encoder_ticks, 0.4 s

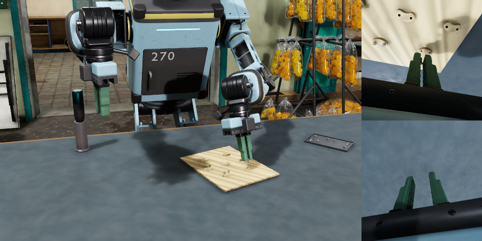R joints 110 21 -47 40 53 -108 -95, 681 -321 238, 1 0 -100, 96 27 1, 26. L joints 78 6 -47 70 23 -94 55, 640 92 48, 32 9 -94, -27 96 0, 6. Torso joints 409. Base. Camera 1589 -350 513, -92 23 -32, 24 97 0
3294,2283,1510,2499,2652,818,962,26,2934,2114,1511,2848,2312,981,2679,6,409,0,0,2048

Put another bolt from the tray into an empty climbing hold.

3294,2283,1510,2500,2652,818,962,26,2926,2112,1505,2839,2306,997,2675,5,409,0,0,2048
